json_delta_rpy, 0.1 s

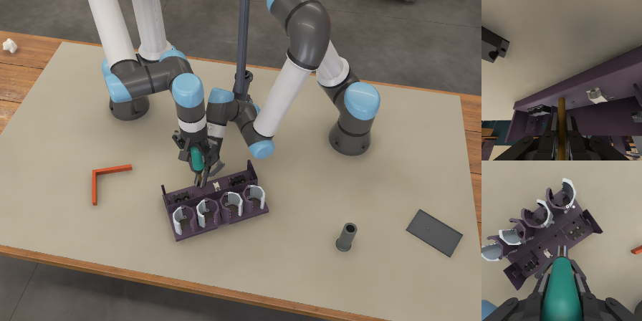R 377 -55 965, -3 0 -100, -9 -100 0, 36. L 373 -55 821, 73 -11 -68, 14 99 0, 9. Camera 1122 219 2011, -58 -11 -81, -19 98 0

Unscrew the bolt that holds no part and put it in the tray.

{"right": {"grip": 0.31}, "left": {"grip": 0.01}}
